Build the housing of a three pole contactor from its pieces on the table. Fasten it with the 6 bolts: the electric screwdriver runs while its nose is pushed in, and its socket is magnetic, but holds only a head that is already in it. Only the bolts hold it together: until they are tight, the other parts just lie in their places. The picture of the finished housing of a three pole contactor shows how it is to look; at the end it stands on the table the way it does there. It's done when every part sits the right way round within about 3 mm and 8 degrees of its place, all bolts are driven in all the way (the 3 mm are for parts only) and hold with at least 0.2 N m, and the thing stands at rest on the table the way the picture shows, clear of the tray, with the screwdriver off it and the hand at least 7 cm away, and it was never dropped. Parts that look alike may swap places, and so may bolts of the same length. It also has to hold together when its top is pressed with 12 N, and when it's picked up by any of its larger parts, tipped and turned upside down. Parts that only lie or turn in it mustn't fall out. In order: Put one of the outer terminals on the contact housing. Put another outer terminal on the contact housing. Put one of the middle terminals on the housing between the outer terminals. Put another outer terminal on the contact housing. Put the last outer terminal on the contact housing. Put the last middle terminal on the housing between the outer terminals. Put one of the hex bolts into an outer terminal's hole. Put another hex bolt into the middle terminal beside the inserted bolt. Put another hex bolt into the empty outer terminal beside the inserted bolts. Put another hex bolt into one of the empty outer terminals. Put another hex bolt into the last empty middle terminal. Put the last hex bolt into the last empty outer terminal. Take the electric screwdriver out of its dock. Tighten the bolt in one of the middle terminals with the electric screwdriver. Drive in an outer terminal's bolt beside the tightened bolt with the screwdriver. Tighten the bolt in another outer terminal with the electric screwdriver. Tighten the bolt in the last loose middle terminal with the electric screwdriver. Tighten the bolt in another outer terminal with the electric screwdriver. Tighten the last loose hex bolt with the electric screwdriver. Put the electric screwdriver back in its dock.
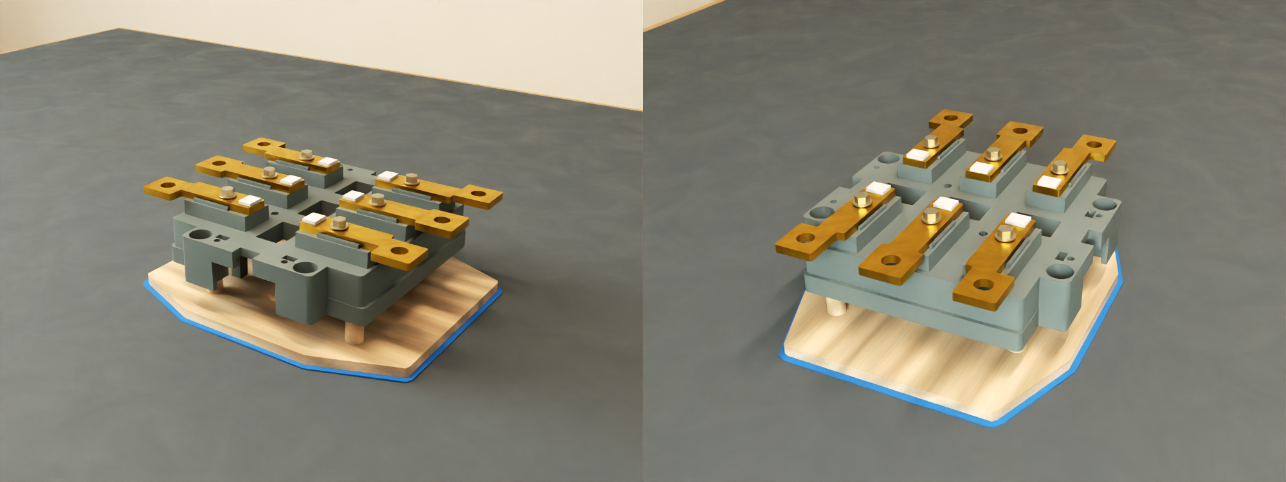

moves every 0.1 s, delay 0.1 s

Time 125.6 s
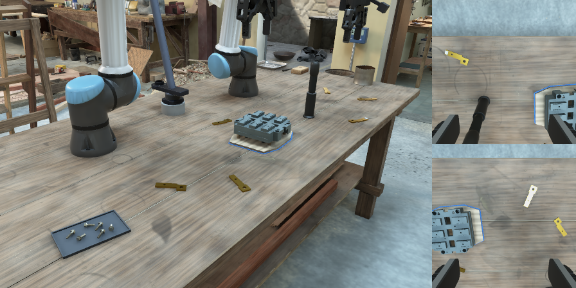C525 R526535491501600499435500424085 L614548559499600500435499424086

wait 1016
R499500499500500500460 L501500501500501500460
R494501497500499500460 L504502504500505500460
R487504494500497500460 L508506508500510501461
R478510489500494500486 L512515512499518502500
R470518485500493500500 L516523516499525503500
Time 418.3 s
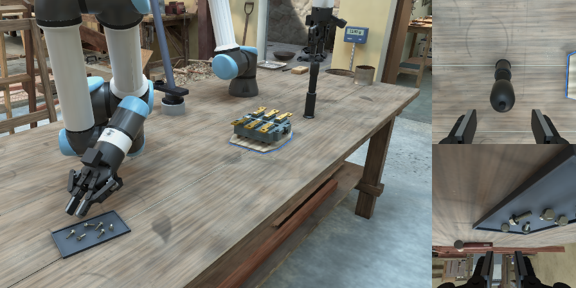C525 R422618415466555424591500459022 L598565598500600500435499424057

R497516491
R499512495500501500500
R500507498
R499504499
hold
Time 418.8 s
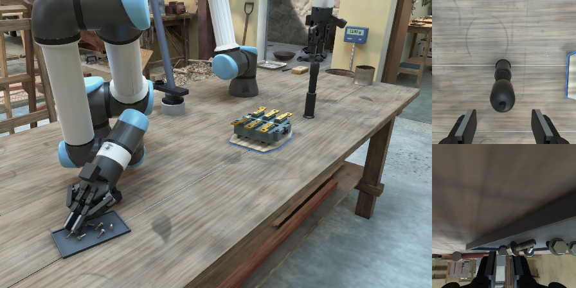C525 R421625412464556425590500456016 L598565598500600500435499424057

R500501500
hold
R500500500500500500492
hold
hold
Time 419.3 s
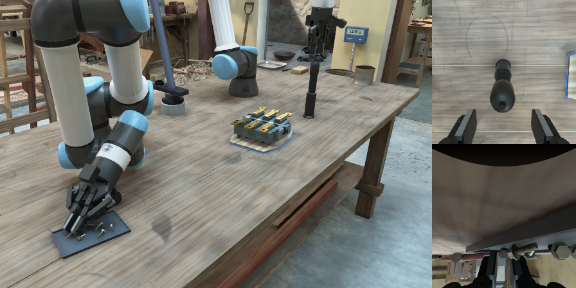C525 R421625412464556425590500456011 L598565598500600500435499424057

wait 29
R501496500
R502491501500500499500
R507484504499500496500
R514478507498501492500
R524475512498502486500
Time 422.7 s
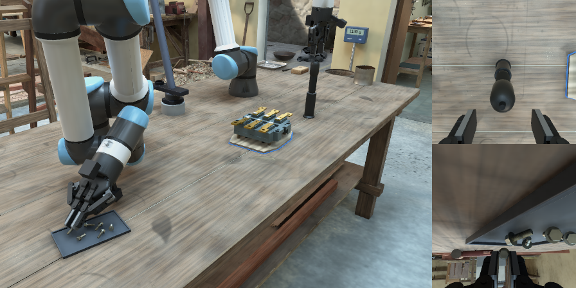C525 R423620413466556424590496456011 L598565599500600500435499424057

R533474517499503481500
R539477521499504480500
R541481525500504479500
R540484527501504479500
R539487529502504480500
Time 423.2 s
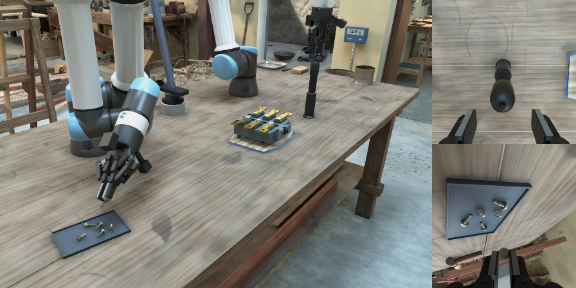C525 R442608423482562424579463451011 L598565598500600500435500424057

R539489530503505480500
R540490531503505480500
R540492531504505482500
R540493532505505482500
R541494533506506482500
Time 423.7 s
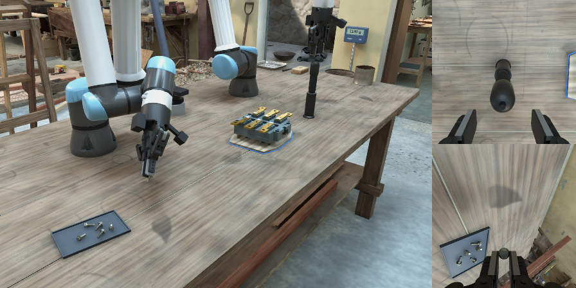C525 R464603439498568427557441443011 L598565598500600500435500424057

R542494534507506483500
R542494534507506484500
R541495533507506484500
R538496533508507485500
R537496535509507485500
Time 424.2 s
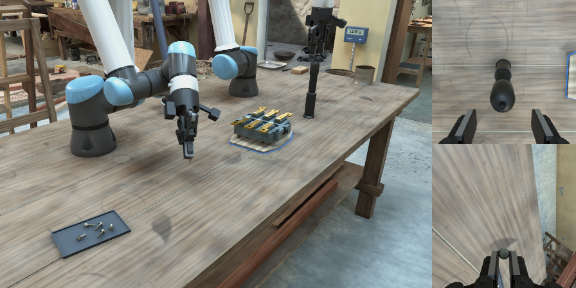C525 R484600455510574433532434432011 L598565598500600500435500424057

R537496536509507486500
R537496536509507487500
R536497537509508488500
R535497539510509488500
R534497540510509489500
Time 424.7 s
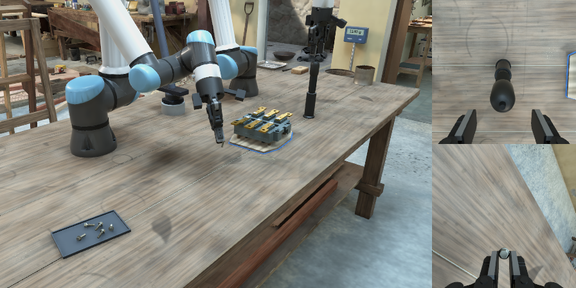C525 R506598477521580443502442419011 L598565598500600500435500424057

R534497541510508489500
R534498541510508490500
R534499542511509491500
R532499542511510492500
R531498543511510492500
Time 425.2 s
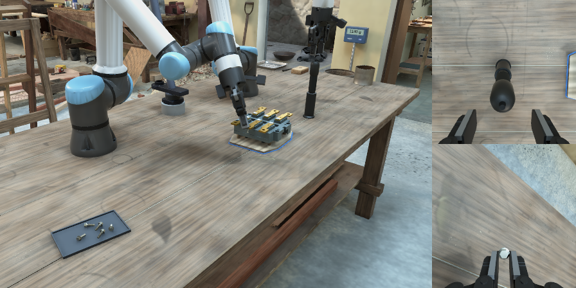C525 R525597499527584453478458412011 L598565598500600500435500424057

R529498543511510492500
R528500543511510493500
R528501543511510494500
R528502544511511494500
R528502545510511495500
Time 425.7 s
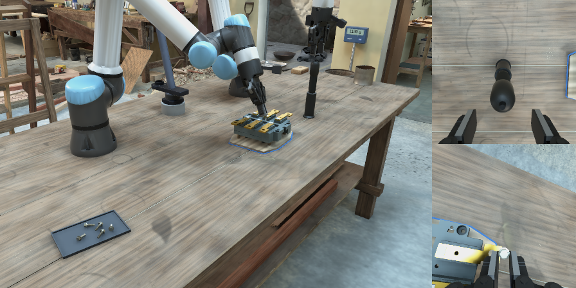C525 R541597523530588464455480413011 L598565598500600500435500424057

R527502545510511496500
R525503544510511496500
R522505539509511496500
R517510530508508498500
R512514518505505499500
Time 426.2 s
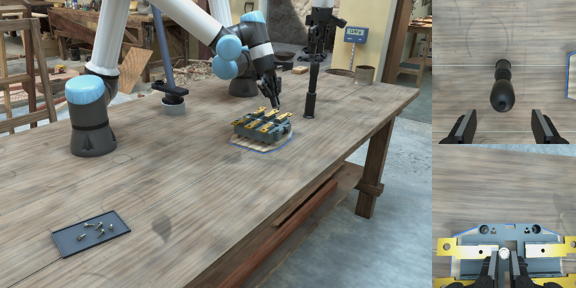C525 R553598544530591472438496421011 L598565598500600500435500424057

R506513508503503499500
R502510502
R500505500
hold
hold
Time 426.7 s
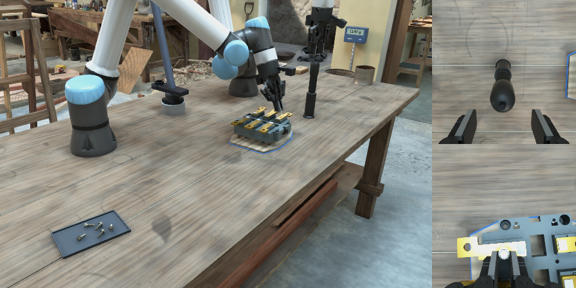C525 R556603549530592475434501425011 L598565599500600500435499424057

hold
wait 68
R499502500
R499504500
R499504500
R500503499
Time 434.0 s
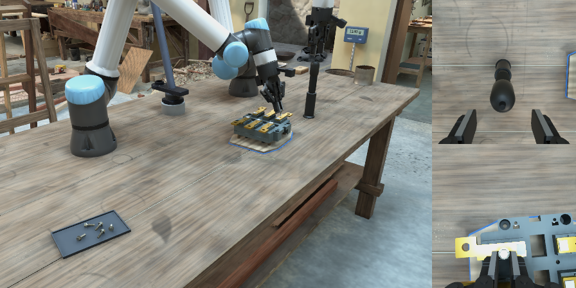C525 R556604549530592475434501425011 L598565598500600500435499424057

R500503499
hold
R500501501
R500501501
hold
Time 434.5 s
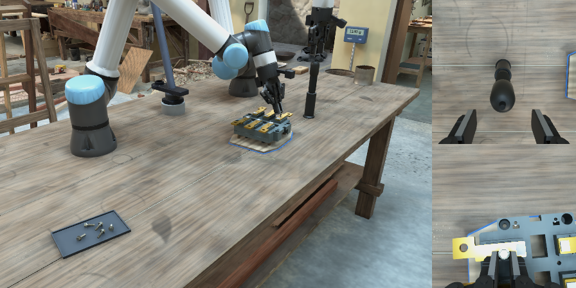C525 R556605549530592475434501425011 L598565598500600500435499424057

R499500500
R499500499
hold
R500501499
R501501499
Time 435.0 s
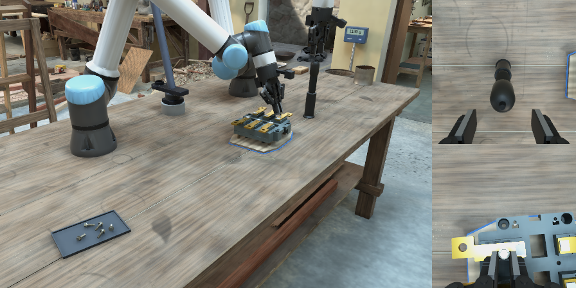C525 R555606548530592475434501425011 L598565598500600500435499424057

R501501500
R500501501
R500502501
R500503501
R500503501
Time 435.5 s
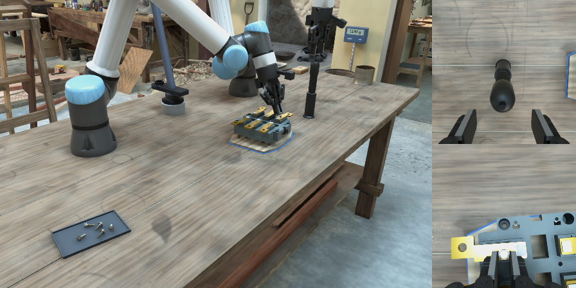C525 R556607548530592475434501425011 L598565598500600500435499424057

R500503500
hold
R500502500
hold
hold
